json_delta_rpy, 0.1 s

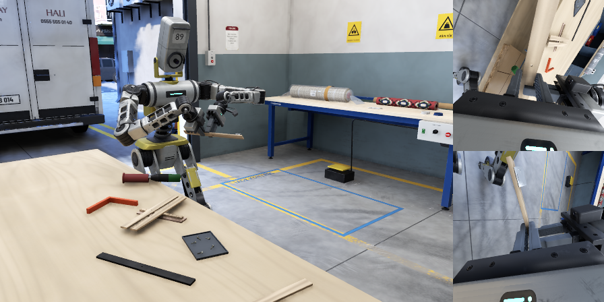R 388 -25 966, -29 64 -71, -30 64 71, 4. L 409 -2 967, 30 -64 -71, 29 -65 70, 26. Base. Camera 1831 -981 1306, -77 59 -24, 61 80 -1

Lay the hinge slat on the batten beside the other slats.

{"right": {"grip": 0.24}, "left": {"grip": 0.15}}
